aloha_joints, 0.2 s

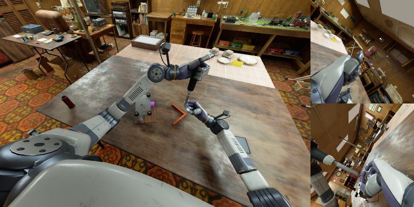R joints 28 20 -40 74 140 -48 -8, 543 26 179, -37 90 21, 92 38 0, 0, tips 19 41 106, 19 54 107, 7 45 63, -10 43 56, -22 41 51. L joints 40 22 -30 110 79 -44 62, 528 -47 416, -25 -97 -5, -97 25 -5, 0, tips 54 -100 78, 23 -37 61, 5 -31 62, -11 -28 58, -28 -41 72. Torso joints 706. Base. Head 22 49. Camera 122 29 654, 60 24 -76, 37 -93 0
[0.695, 0.384, -0.518, 1.917, 1.378, -0.768, 1.078, 0.00, 0.054, -0.100, 0.078, 0.023, -0.037, 0.061, 0.005, -0.031, 0.062, -0.011, -0.028, 0.058, -0.028, -0.041, 0.072, 0.486, 0.357, -0.704, 1.284, 2.447, -0.837, -0.142, 0.00, 0.019, 0.041, 0.106, 0.019, 0.054, 0.107, 0.007, 0.045, 0.063, -0.010, 0.043, 0.056, -0.022, 0.041, 0.051, 0.706, 0.000, 0.000, 0.000, 0.384, 0.862]

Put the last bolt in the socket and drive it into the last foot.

[0.700, 0.386, -0.519, 1.919, 1.374, -0.772, 1.082, 0.00, 0.054, -0.099, 0.078, 0.022, -0.039, 0.059, 0.005, -0.036, 0.056, -0.011, -0.033, 0.054, -0.028, -0.041, 0.071, 0.490, 0.366, -0.709, 1.303, 2.442, -0.822, -0.118, 0.00, 0.019, 0.049, 0.104, 0.022, 0.041, 0.096, 0.007, 0.044, 0.063, -0.011, 0.043, 0.056, -0.021, 0.041, 0.051, 0.707, 0.000, 0.000, 0.000, 0.382, 0.862]
